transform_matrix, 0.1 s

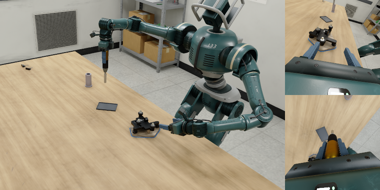R 503 -377 258, 0 0 -100, -77 -64 0, 34. L 463 140 97, 0 -93 -37, -100 0 0, 80. Base. Camera 1401 1041 948, -57 -67 -48, -78 62 6
right matrix: 0.636 -0.772 0.002 0.503 -0.772 -0.636 -0.005 -0.377 0.005 0.002 -1.000 0.258; gripper: 0.034
left matrix: 0.005 -1.000 0.001 0.463 -0.374 -0.003 -0.928 0.140 0.928 0.004 -0.374 0.097; gripper: 0.080
base: 0.000 0.000 0.000

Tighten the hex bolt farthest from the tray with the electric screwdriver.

right matrix: 0.669 -0.744 0.001 0.503 -0.744 -0.669 0.001 -0.324 0.000 -0.001 -1.000 0.260; gripper: 0.001
left matrix: 0.003 -1.000 0.002 0.463 -0.373 -0.003 -0.928 0.140 0.928 0.002 -0.373 0.098
